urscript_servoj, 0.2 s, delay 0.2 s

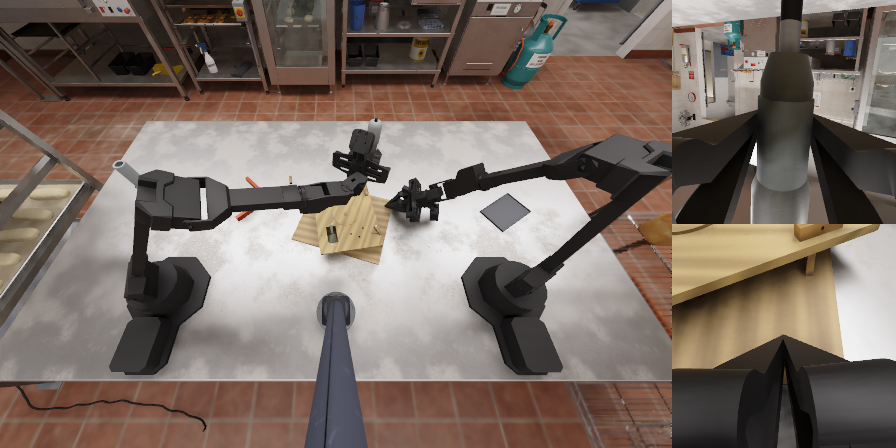R joints 30 13 134 97 34 -133, 343 -179 779, 17 73 -67, 97 -23 -1, 0. L joints 71 37 71 -94 46 -75, 407 -100 968, 90 -41 -16, 42 91 1, 29. Head 0 60. Camera -93 0 1412, 50 0 -87, 0 -100 0
servoj([0.5201, 0.2264, 2.3430, 1.6847, 0.5851, -2.3278]) # right
rq_move(255) # right
servoj([1.2449, 0.6435, 1.2363, -1.6431, 0.8055, -1.3036]) # left
rq_move(142) # left
set_head([0.0006, 1.0462])

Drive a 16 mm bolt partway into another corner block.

servoj([1.2345, 0.6360, 1.2553, -1.6366, 0.7779, -1.2649]) # left
rq_move(181) # left
